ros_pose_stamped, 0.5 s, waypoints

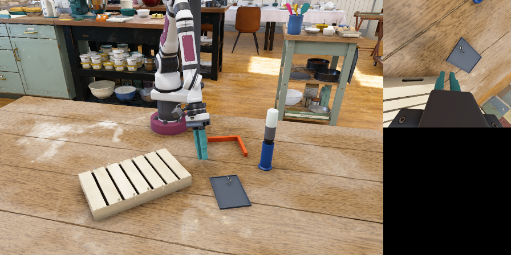R 322 211 841, 37 23 -90, 54 73 41, 12. Camera 1113 360 1376, -86 -20 -47, -23 97 0
pose: {position: {x: 0.3215, y: 0.2115, z: 0.8408}, orientation: {x: 0.322, y: 0.920, z: 0.172, w: 0.140}}
gripper: {position: 0.0122}

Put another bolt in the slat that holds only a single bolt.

pose: {position: {x: 0.3203, y: 0.2610, z: 0.8282}, orientation: {x: 0.004, y: 0.951, z: 0.174, w: 0.257}}
